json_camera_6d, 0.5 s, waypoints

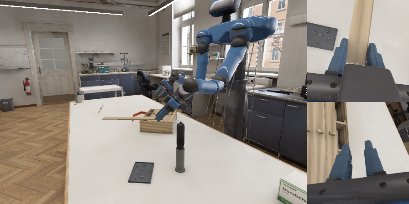R 38 -67 1433, -64 69 -35, -71 -70 -8, 26. L 26 76 913, -69 69 21, 7 -23 97, 36. Base. Camera 501, -2 -97 -23
{"right": {"position": [0.038, -0.067, 1.433], "rotation": [0.298, -0.200, -0.934, -0.710, -0.700, -0.076], "gripper": 0.026}, "left": {"position": [0.026, 0.076, 0.913], "rotation": [-0.723, -0.682, -0.109, 0.071, -0.230, 0.971], "gripper": 0.036}, "base": [0.000, 0.000, 0.000]}

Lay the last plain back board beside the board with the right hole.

{"right": {"position": [0.038, -0.067, 1.432], "rotation": [0.298, -0.200, -0.933, -0.710, -0.700, -0.076], "gripper": 0.026}, "left": {"position": [0.026, 0.076, 0.913], "rotation": [-0.723, -0.682, -0.109, 0.070, -0.229, 0.971], "gripper": 0.000}, "base": [0.003, -0.010, 0.092]}
